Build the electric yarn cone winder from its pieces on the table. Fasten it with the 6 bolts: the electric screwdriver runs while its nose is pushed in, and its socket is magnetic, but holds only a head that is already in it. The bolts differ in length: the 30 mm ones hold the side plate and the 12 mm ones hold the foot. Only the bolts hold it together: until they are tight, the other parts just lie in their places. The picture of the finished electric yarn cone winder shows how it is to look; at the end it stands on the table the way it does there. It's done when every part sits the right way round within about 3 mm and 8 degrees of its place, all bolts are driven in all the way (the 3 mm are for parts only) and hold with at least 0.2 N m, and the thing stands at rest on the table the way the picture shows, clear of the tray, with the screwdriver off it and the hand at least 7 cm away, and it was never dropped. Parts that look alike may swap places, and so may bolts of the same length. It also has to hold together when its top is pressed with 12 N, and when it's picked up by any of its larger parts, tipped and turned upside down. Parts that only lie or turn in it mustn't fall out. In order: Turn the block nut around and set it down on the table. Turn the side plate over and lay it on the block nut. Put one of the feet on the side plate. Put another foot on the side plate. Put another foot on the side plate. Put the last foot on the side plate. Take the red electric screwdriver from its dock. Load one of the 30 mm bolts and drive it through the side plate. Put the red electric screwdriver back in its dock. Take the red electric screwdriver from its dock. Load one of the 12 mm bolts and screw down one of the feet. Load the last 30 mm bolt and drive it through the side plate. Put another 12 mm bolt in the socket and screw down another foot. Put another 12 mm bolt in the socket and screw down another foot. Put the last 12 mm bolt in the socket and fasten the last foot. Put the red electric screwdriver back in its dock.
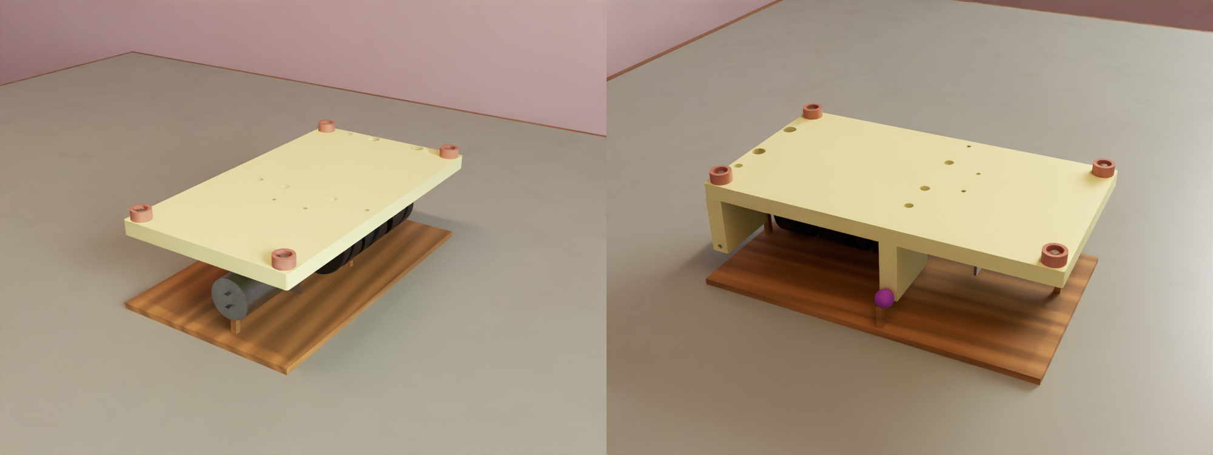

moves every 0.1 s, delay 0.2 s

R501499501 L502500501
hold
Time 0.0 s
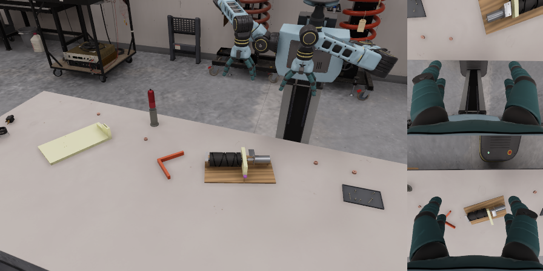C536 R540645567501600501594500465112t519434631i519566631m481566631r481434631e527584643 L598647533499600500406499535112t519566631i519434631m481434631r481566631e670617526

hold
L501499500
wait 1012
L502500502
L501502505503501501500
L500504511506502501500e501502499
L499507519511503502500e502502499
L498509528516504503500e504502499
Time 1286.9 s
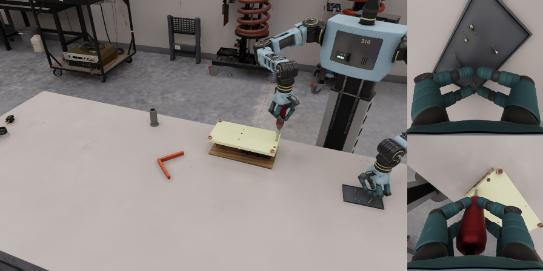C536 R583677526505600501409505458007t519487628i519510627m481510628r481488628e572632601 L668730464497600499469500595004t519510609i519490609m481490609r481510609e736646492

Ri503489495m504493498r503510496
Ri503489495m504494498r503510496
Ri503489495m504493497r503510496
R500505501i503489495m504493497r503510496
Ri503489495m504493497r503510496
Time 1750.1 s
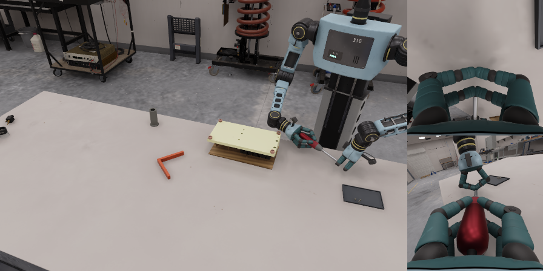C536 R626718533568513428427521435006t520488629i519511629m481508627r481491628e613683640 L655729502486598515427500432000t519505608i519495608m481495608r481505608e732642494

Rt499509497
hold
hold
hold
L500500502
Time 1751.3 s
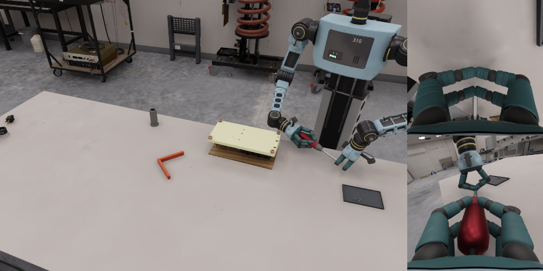C536 R626718533568513428427521435006t520488630i519511629m481507628r481491628e613683640 L654729503486598514427499432000t519505608i519495608m481495608r481505608e732642494

L500499502495498506500
hold
L499499501500500500500
L499499501504501496500
L499499501506502493500
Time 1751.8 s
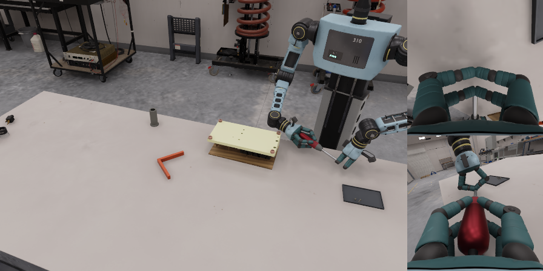C536 R626718533568513428427521435006t520488630i519511629m481507628r481491628e613683640 L654729503479597507429490431000t519505608i519495608m481495608r481505608e735642495

L500499501508503491500
L501499501509503490500
Rr501513494 L501499501509503491500
Ri501484492r501513494 L501499502507502492500
Ri501484492r501513494 L500500502
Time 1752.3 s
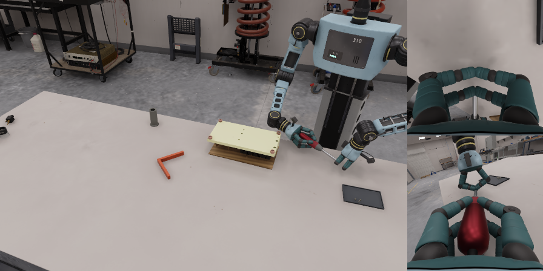C536 R626718533568513428427521435006t520488630i519511629m481507628r481491628e613683640 L654729503489598517426503432000t519505608i519495608m481495608r481505608e729643494

Ri501484492r501513494
Ri501484492m501488494r501513494 L500500501498500501500
Ri501484492m501488494r501513494 L499500501495499505500
Ri501484492m501488494r501513494 L500500501493498508500
Ri501484492m501488494r501513494 L500499501492497510500
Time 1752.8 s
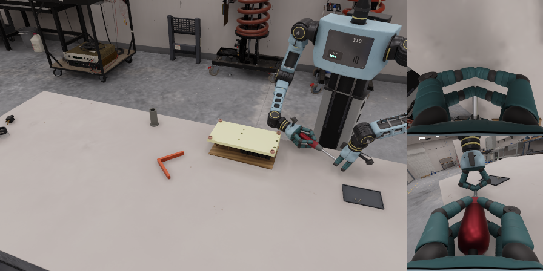C536 R626718533568513428427521435006t520488630i519511629m481507628r481491628e613683640 L654729503494598521426509434000t519505608i519495608m481495608r481505608e728643494

Ri501484492m501487494r501513494 L500498501491497510500
Ri501484492m501487494r501513494 L500498501492498509500
Ri501484492m501487494r501513494 L500498502493498507500
Ri501484492m501488494r501513494
Ri501484492m501488493r501513494 L500500502499500501500
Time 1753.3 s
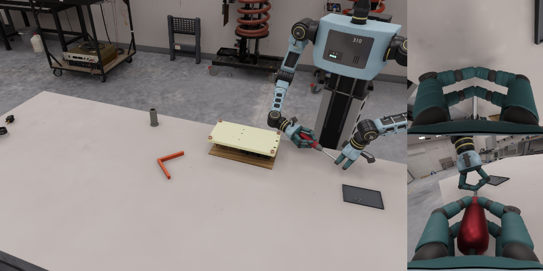C536 R626718533568513428427521435006t520488630i519511629m481507628r481491628e613683640 L654729503481598509428493431000t519505608i519495608m481496608r481505608e734642495

Ri501484492m501488493r501513494 L499500502502501498500
Ri501484492m501488493r501513494 L499500502505502494500
Ri501484492m501488494r501513494 L499499502507502493500
Rt498509496i501484492m501488494r501513494 L499499502506502494500
Ri501484492m501488494r501513494
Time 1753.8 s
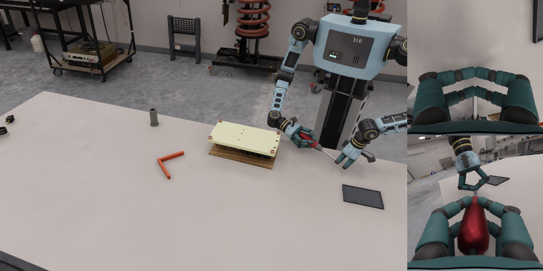C536 R626718533568513428427521435006t520488630i519511629m481507627r481491628e613683640 L654729503482598510427494431000t519505608i519495608m481496608r481505608e732642495

Ri501484492m501488494r501513494 L500499501
Ri501484492m501488494r501513494
Ri501484492m501487494r501513494 L500499501
Ri501484492m501487494r501513494
Ri501484492m501487494r501513494
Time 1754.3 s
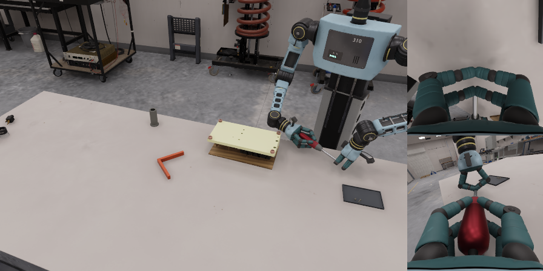C536 R626718533568514428427521435006t519488630i519511629m481507628r481491628e613683640 L654729504487598515426500432000t519505608i519495608m481495608r481505608e731643494

Ri501484492m501487493r501513494
Ri501484492m501487493r501513494
Ri501484492m501487493r501513494
Ri501484492m501487493r501513494
Ri501484492m501487493r501513494
Ri501484492m501487494r501513494
Ri501484492m501487494r501513494
Ri501484492m501487493r501513494
Ri501484492m501487493r501513494
Ri501484492m501487493r501513494
Ri501484492m501487493r501513494
Ri501484492m501487493r501513494
Ri501484492m501487493r501513494
Ri501484492m501487493r501513494
Ri501484492m501487493r501513494
Ri501484492m501487493r501513494
Ri501484492m501487493r501513494
Ri501484492m501487493r501513494
Ri501484492m501487493r501513494 L500499501
Ri501484492m501487493r501513494 L501499500
Ri501484492m501487493r501513494
Ri501484492m501487493r501513494
Ri501484492m501487493r501513494 L501500500
Ri501484492m501487493r501513494
Ri501484492m501487493r501513494
Ri501484492m501487494r501513494
Ri501484492m501487494r501513494
Ri501484492m501487493r501513494
Ri501484492m501487493r501513494
Ri501484492m501487493r501513494
Ri501484492m501487493r501513494
Ri501484492m501487493r501513494
Ri501484492m501487493r501513494
Ri501484492m501487493r501513494
Ri501484492m501487493r501513494
Ri501484492m501487493r501513494
Ri501484492m501487493r501513494
Ri501484492m501487493r501513494
Ri501484492m501487493r501513494
Ri501484492m501487493r501513494
Ri501484492m501487493r501513494
Ri501484492m501487493r501513494
Ri501484492m501487493r501513494
Ri501484492m501487493r501513494
Ri501484492m501487493r501513494
Ri501484492m501487493r501513494
Ri501484492m501487493r501513494
Ri501484492m501487493r501513494
Ri501484492m501487493r501513494
Ri501484492m501487493r501513494
Ri501484492m501487493r501513494
Ri501484492m501487493r501513494
Ri501484492m501487493r501513494
Ri501484492m501487493r501513494
Ri501484492m501487493r501513494
Ri501484492m501487493r501513494
Ri501484492m501487493r501513494
Ri501484492m501487493r501513494
Ri501484492m501487493r501513494
Ri501484492m501487493r501513494
Ri501484492m501487493r501513494
Ri501484492m501487493r501513494
Ri501484492m501487493r501513494
Ri501484492m501487493r501513494
Ri501484492m501487493r501513494
Ri501484492m501487493r501513494
Ri501484492m501487493r501513494
Ri501484492m501487493r501513494 L501499501504501495500
Ri501484492m501487493r501513494 L501499501508502490500
Ri501484492m501487493r501513494 L501500501510503489500
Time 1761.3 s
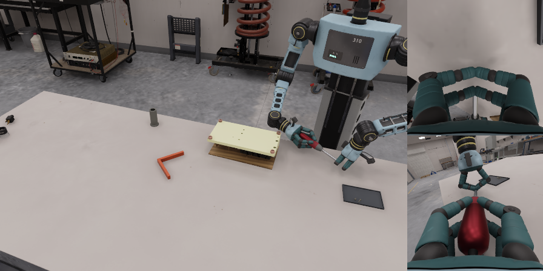C536 R626718533568514428427521435006t519488630i519511629m481508628r481491628e613683640 L654729503487598515426501432000t519505608i519495608m481495608r481505608e731643494

Ri501484492m501487493r501513494 L500500501509503490500
Ri501484492m501487493r501513494
Ri501484492m501487493r501513494 L499499500501500499500
Ri501484492m501487493r501513494 L500499500496499505500
Ri501484492m501487493r501513494 L500499500491497509500
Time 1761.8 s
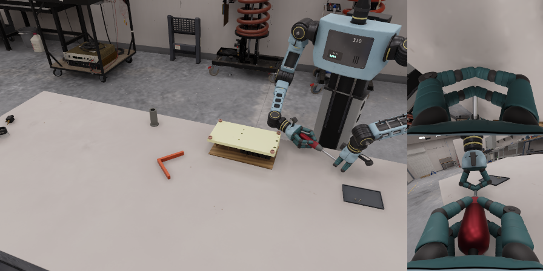C536 R626718533568514428427521435006t519488630i519511629m481508628r481491628e613683640 L655729503499597526425517436000t519505608i519495608m481495608r481505608e725644493

Ri501484492m501487493r501513494 L501499501488496513500
Ri501484492m501487493r501513493 L501498502486495516500
Ri501484492m501487493r501513493 L502498503486496516500
Ri501484492m501487493r501513493 L502499503487496514500
Ri501484492m501487493r501513494 L501500503491498510500
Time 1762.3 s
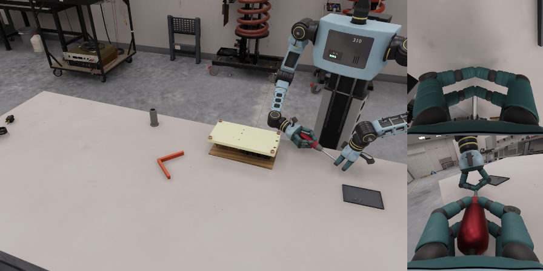C536 R626718533568513428427521435006t519488630i519511629m481508628r481491628e613683640 L654729503485598512427497431000t519505608i519495608m481496608r481505608e733642495

Ri501484492m501487493r501513494
Ri501484492m501487493r501513494 L500500501501500500500
Ri501484492m501487493r501513494 L499500501506502494500e488498495
Ri501484492m501487493r501513494 L499500500510503489500
Ri501484492m501487493r501513494 L498499500513504486500
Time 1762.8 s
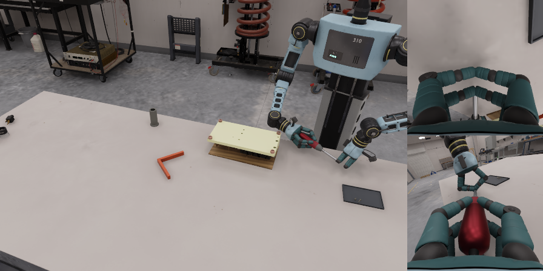C536 R626718533568514428427521435006t519488630i519511629m481508628r481491628e613683640 L654729503475597504430485431000t519505608i519495608m481496608r481505608e736642495

Ri501484492m501487493r501513494 L499498501514504484500
Ri501484492m501487493r501513494 L500497502514504485500
Ri501484492m501487493r501513494 L500497503512504488500
Ri501484492m501487493r501513494 L500498503508503492500
Ri501484492m501487493r501513493 L500499502502501497500
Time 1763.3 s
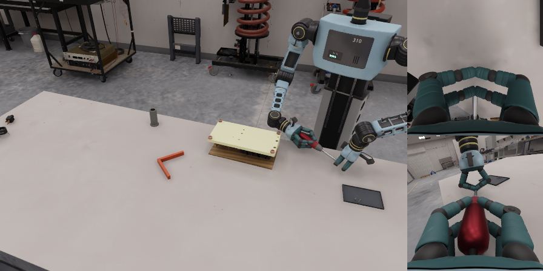C536 R626718533568514428427521435006t519488630i519511629m481508628r481491628e613683640 L655729503495597522426510434000t519505608i519495608m481496608r481505608e726643493

Ri501484493m501487494r501513494 L500500502497499502500
Ri501484493m501487494r501513494 L500500502492498508500
Ri501484492m501487493r501513494 L500499502489497512500
Ri501484492m501487493r501513494 L500499502491497511500
Ri501484492m501487493r501513494
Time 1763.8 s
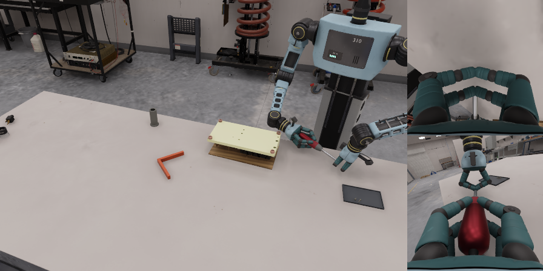C536 R626718533568513428427521435006t519488630i519511629m481508628r481491628e613683640 L654729504495598521426510434000t519505608i519495608m481496608r481505608e728642493

Ri501484492m501487493r501513494 L499499501
Ri501484492m501487493r501513494 L499499501
Ri501484492m501487493r501513494
Ri501484492m501487493r501513494
Ri501484492m501487493r501513494
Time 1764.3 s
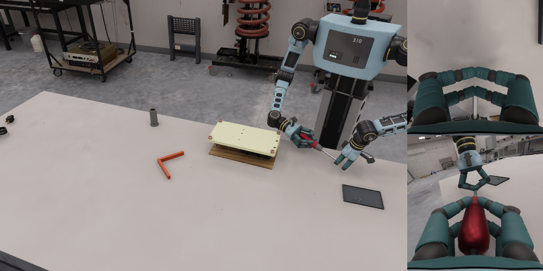C536 R626718533568513428427521435006t519488630i519511629m481508628r481491628e613683640 L654729503486598515427500432000t519505608i519495608m481496608r481505608e731642494

Ri501484492m501487493r501513494
Ri501484492m501487493r501513494
Ri501484492m501487493r501513494
Ri501484492m501487493r501513494
Ri501484492m501487493r501513494
Ri501484492m501487493r501513494
Ri501484492m501487493r501513494
Ri501484492m501487493r501513494
Ri501484492m501487493r501513494
Rt499509497i501484492m501487493r501513494
Ri501484492m501487493r501513494
Ri501484492m501487493r501513494
Ri501484492m501487493r501513494
Ri501484492m501487493r501513494
Ri501484492m501487493r501513494
Ri501484492m501487493r501513494
Ri501484492m501487493r501513494
Ri501484492m501487493r501513494
Ri501484492m501487493r501513494
Ri501484492m501487493r501513494
Ri501484492m501487493r501513494 L501499500
Ri501484492m501487493r501513494
Ri501484492m501487493r501513494
Ri501484492m501487493r501513494 L501500500
Ri501484492m501487493r501513494
Ri501484492m501487493r501513494
Ri501484492m501487493r501513494
Ri501484492m501487493r501513494 L501499501
Ri501484492m501487493r501513494
Ri501484492m501487493r501513494
Ri501484492m501487493r501513494
Ri501484492m501487493r501513494
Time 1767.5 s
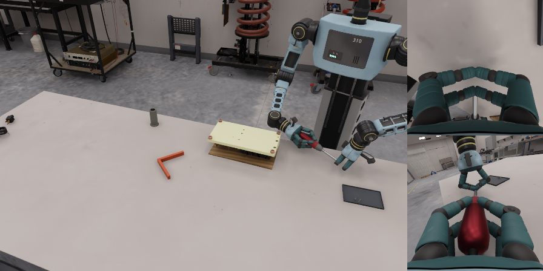C536 R626718533568513428427521435006t519488630i519511629m481508628r481491628e613683640 L655729503487598515427500432000t519505608i519495608m481496608r481505608e731642494

Ri501484492m501487493r501513494
Ri501484492m501487493r501513494
Ri501484492m501487493r501513494
Ri501484492m501487493r501513494
Ri501484492m501487494r501513494
Ri501484492m501487494r501513494
Ri501484492m501487493r501513494
Ri501484492m501487493r501513494
Ri501484492m501487493r501513494
Ri501484492m501487493r501513494
Ri501484492m501487493r501513494
Ri501484492m501487493r501513494
Ri501484492m501487493r502513494
Ri501484492m501487493r502513494
Ri502484492m501487493r502513494
Ri502484492m502487493r502513494
Rt498509496i502484492m502487493r502513494
Ri502484492m502487493r502513494
Ri502484492m502487493r502513494
Rt499509496i502484492m502487493r502513494
Ri502484492m502487493r502513494
Ri502484492m502487493r502513494
Ri502484492m502487493r502513494
Ri502484492m502487493r502513494
Ri502484492m502487493r502513494
Ri502484492m502487493r502513494
Ri502484492m502487493r502513494
Ri502484492m502487493r502513494
Ri502484492m502487493r502513494
Ri502484492m502487493r502513494
Ri502484492m502487493r502513494
Ri502484492m502487493r502513494
Ri502484492m502487493r502513494
Ri502484492m502487493r502513494
Ri502484492m502487493r502513494
Ri502484492m502487493r502513494
Ri502484492m502487493r502513494
Ri502484492m502487493r502513494 L501500501495499504500
Ri502484492m502487493r502513494 L501500501489497511500
Ri502484492m502487493r502513494 L501500501486496515500
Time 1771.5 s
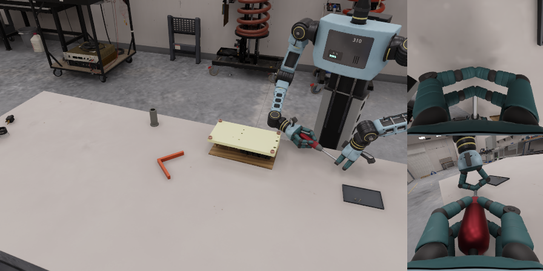C536 R626718533568513428427521435006t519488630i519511629m481507628r481491628e613683640 L654729503486598514427499432000t519505608i519495608m481496608r481505608e731642494

Ri502484492m502487493r502513494 L501500502486496516500
Ri502484492m502487493r502513494 L500500502
Ri502484492m502487493r502513494 L499500501497499504500
Ri502484492m502487493r502513494 L499500500504501496500
Ri502484492m502487493r502513494 L498499500510503489500
